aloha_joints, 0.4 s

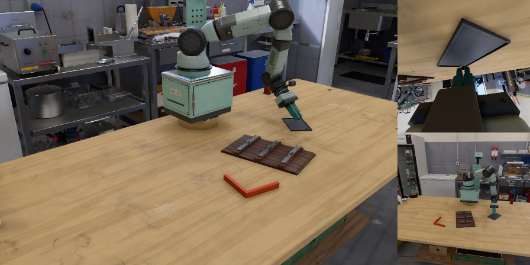R joints -41 67 27 118 -120 69 -14, 327 312 44, 73 0 -68, -1 100 -1, 6. Camera 1220 -1065 647, -69 60 -40, 66 75 0
[-0.708, 1.170, 0.466, 2.057, -2.098, 1.207, -0.247, 0.07]

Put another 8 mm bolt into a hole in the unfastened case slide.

[-0.713, 1.217, 0.465, 2.029, -2.120, 1.228, -0.233, 0.06]
